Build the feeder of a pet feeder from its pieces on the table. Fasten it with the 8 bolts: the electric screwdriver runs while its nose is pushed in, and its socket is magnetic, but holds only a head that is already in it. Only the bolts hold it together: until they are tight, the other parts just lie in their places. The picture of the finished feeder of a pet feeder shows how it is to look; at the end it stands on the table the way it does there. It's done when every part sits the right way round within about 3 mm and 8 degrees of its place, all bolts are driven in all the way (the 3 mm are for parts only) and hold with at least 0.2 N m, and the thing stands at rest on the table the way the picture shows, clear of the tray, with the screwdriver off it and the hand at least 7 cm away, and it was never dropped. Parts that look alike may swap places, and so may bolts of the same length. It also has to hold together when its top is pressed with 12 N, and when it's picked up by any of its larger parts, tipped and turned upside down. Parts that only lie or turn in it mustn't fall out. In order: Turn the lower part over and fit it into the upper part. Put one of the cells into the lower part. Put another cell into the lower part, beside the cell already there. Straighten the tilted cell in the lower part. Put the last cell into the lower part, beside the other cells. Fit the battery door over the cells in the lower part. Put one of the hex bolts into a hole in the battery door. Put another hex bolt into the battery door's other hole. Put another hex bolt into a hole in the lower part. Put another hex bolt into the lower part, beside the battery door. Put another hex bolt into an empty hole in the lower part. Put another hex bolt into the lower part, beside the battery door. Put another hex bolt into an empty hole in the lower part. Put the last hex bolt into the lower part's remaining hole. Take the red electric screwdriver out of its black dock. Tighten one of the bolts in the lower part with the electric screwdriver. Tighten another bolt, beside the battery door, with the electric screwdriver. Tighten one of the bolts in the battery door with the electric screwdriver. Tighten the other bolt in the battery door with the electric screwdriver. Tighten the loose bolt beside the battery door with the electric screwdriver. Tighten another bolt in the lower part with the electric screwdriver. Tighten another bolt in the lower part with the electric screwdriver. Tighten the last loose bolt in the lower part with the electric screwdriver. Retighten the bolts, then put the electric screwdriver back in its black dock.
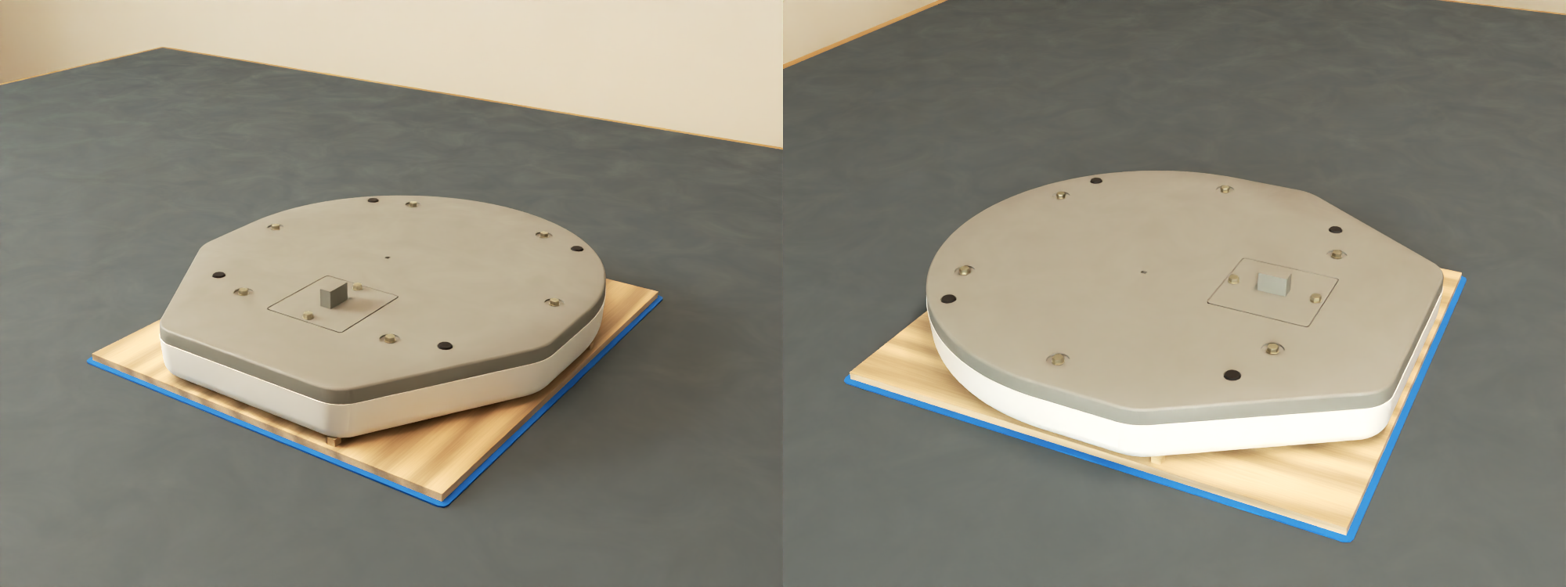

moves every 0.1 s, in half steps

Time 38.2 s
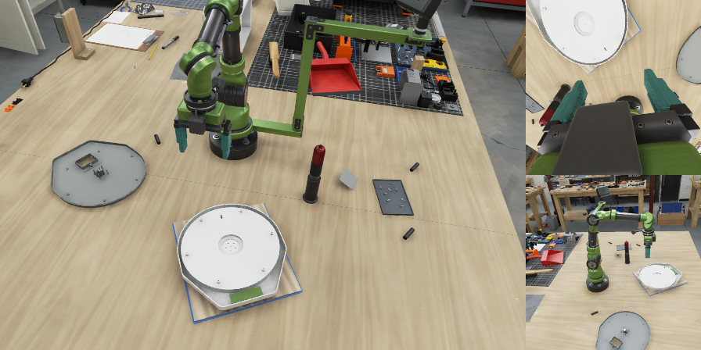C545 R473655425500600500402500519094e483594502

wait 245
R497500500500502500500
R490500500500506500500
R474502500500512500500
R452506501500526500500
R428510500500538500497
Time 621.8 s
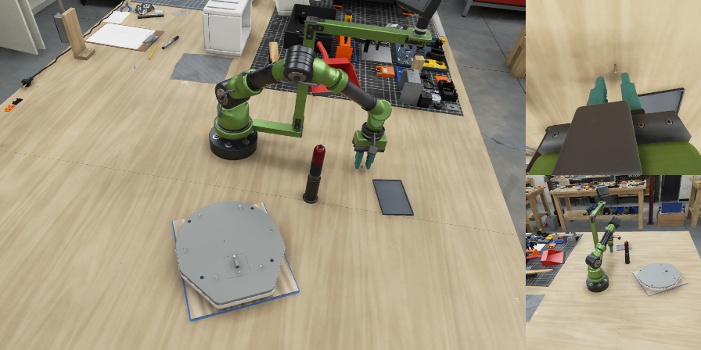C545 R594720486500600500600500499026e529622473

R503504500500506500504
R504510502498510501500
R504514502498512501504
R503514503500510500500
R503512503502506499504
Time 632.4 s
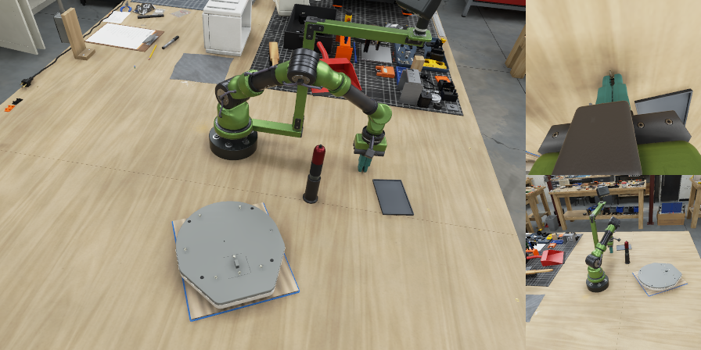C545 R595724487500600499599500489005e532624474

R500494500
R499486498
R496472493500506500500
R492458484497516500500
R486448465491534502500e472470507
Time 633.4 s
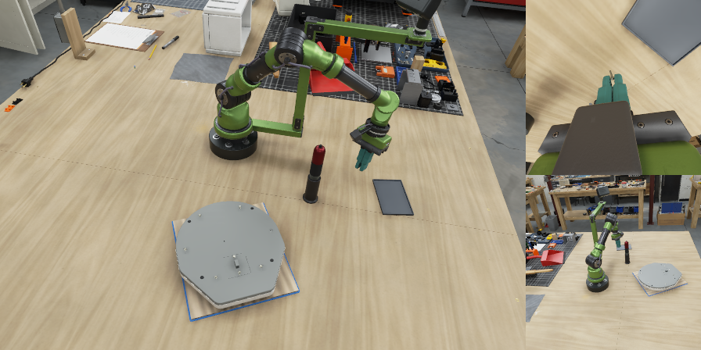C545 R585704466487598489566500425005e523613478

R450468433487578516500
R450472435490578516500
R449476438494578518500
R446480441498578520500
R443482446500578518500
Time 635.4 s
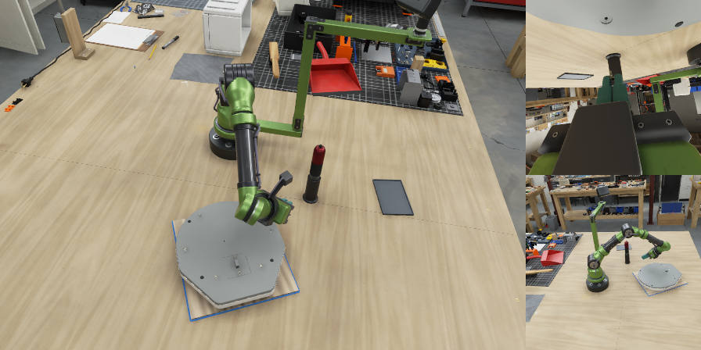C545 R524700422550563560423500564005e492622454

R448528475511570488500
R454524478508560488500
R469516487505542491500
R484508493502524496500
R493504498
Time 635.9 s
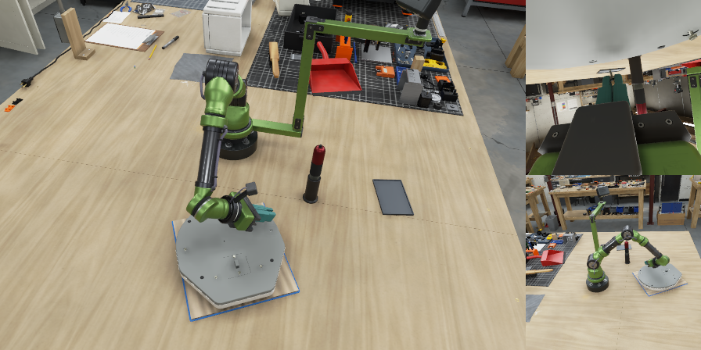C545 R515705418574556537455501589005e482621455

R497502500500502500500
R500500500
hold
hold
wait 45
R500502497502500499500
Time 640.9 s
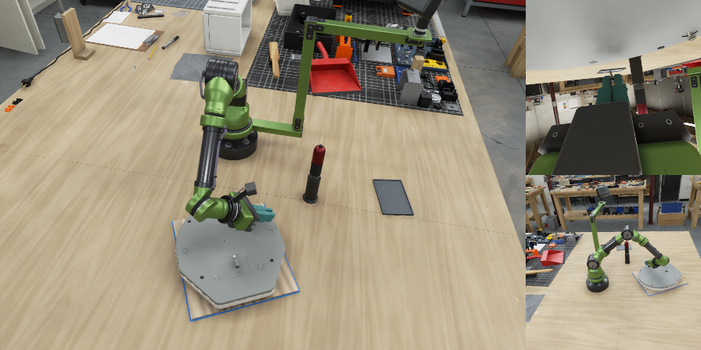C545 R515705418575556537455501590005e482621455

R505504493503500497500
R507508486503500495500
R509510480504500492500
R508512478504500492500
R508512481502500493500
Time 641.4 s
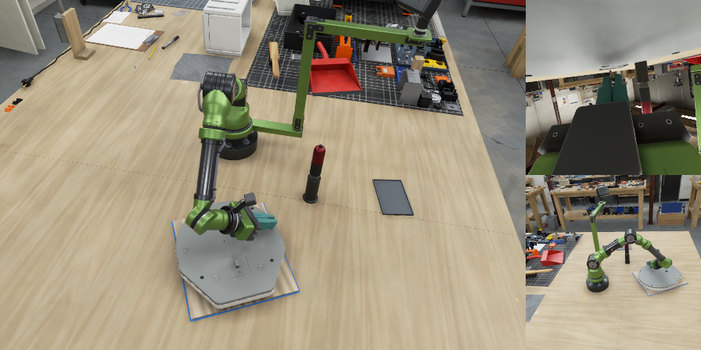C545 R517707414577550539455500589005e481627450

R505510488
R502510493
R500508497
hold
R501502502
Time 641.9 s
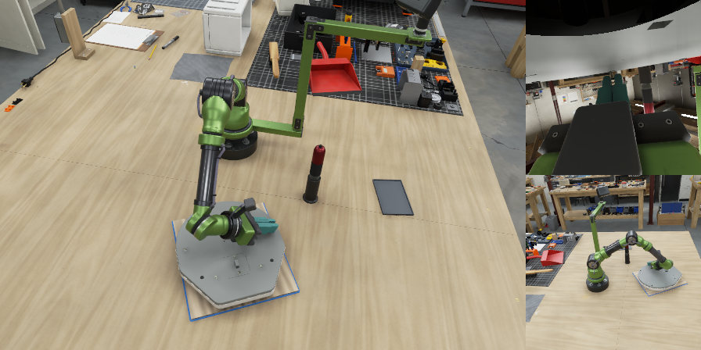C545 R517709413578549539455501589005e480630449

R503502503
R503502503503500497500
R503502503505500493500
R501502502504500492500
R500502500504500492500
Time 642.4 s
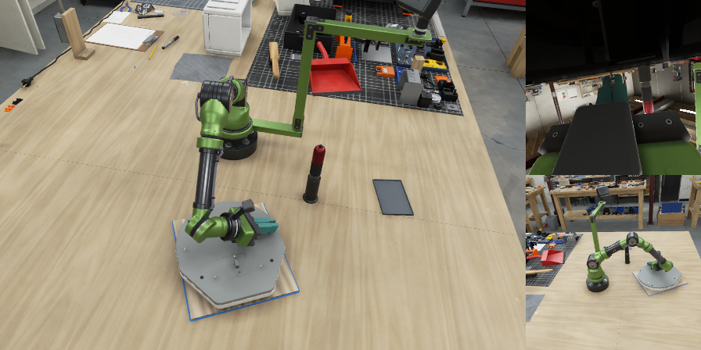C545 R518709413580545540455501589005e479631448

R499500498504500492500
R499500498504500492500
R499500498503500495500
R499500498502500496500
R499500498
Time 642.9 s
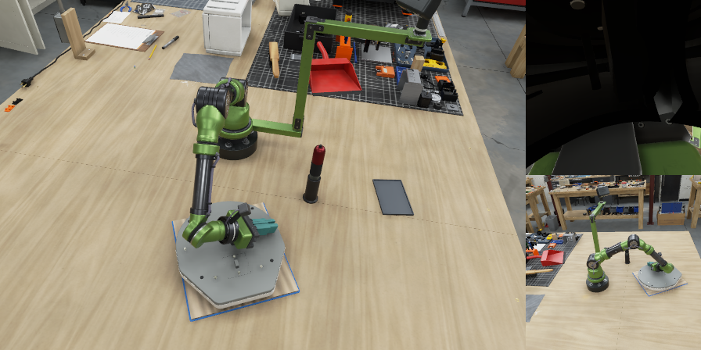C545 R518709413582539541455500589005e477634446

hold
R499500498
hold
hold
R499500498500500500514
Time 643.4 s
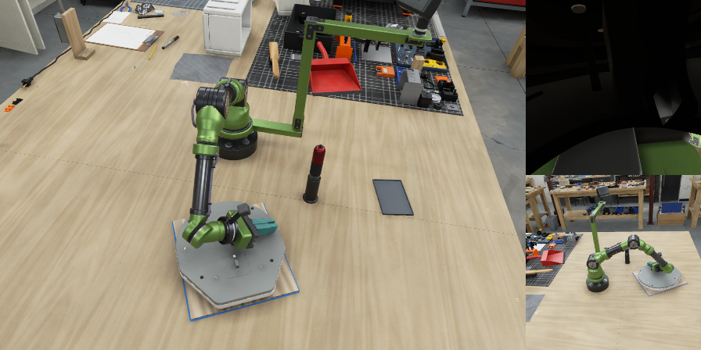C545 R517709413582538541455500589005e477635446

R499500498500500500506
hold
hold
R500500500500502500494
R500500500500500500495
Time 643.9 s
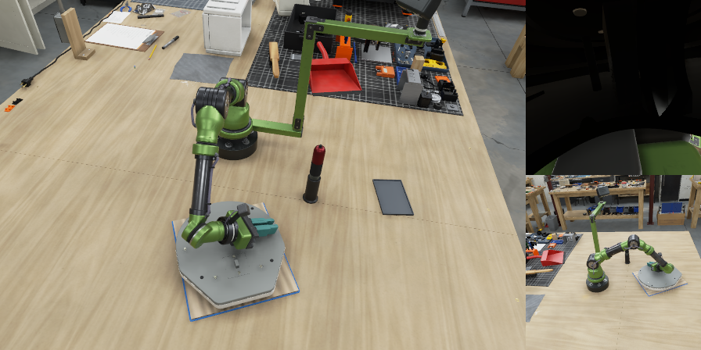C545 R517709413583538541456500590012e476635446

R500500500500500500500
hold
hold
hold
hold
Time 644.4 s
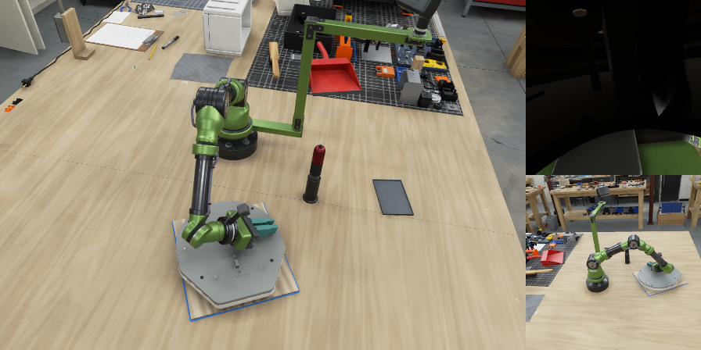C545 R517709413583538541455500590012e476635446

hold
hold
hold
hold
hold
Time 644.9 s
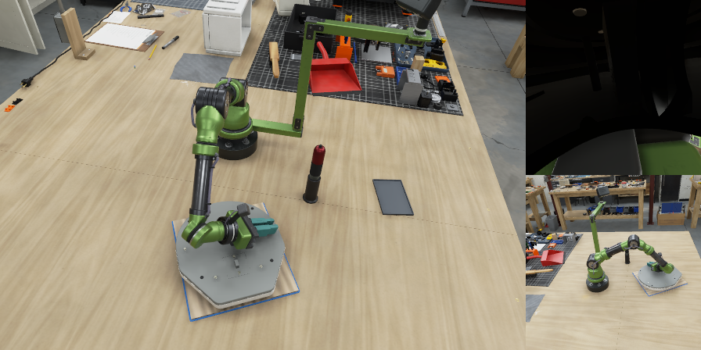C545 R517709413583538541455500590012e476635446

hold
hold
hold
hold
hold
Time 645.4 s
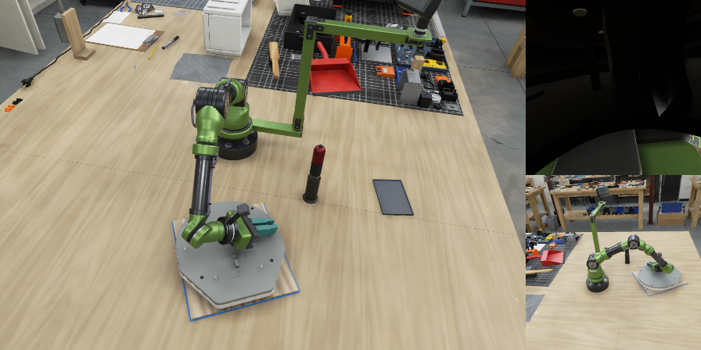C545 R517709413583538541455500590012e476635446

hold
hold
hold
hold
hold
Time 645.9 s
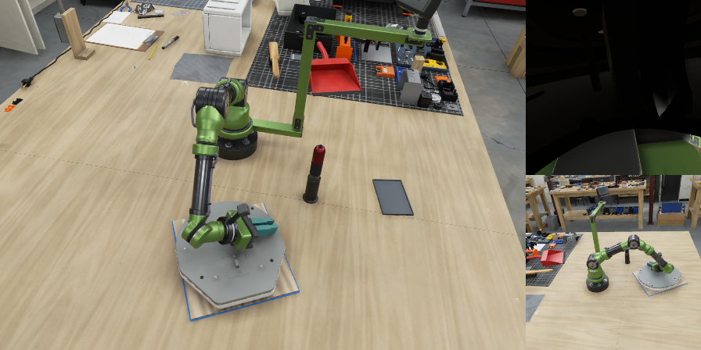C545 R517709413583538541455500590012e476635446

hold
hold
hold
hold
hold
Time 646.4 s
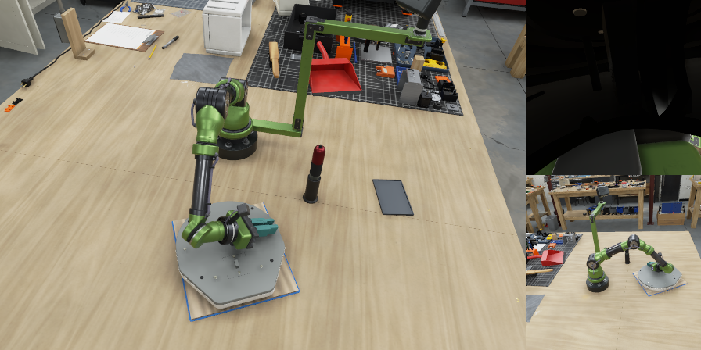C545 R517709413583538541455500590012e476635446

hold
hold
hold
hold
hold
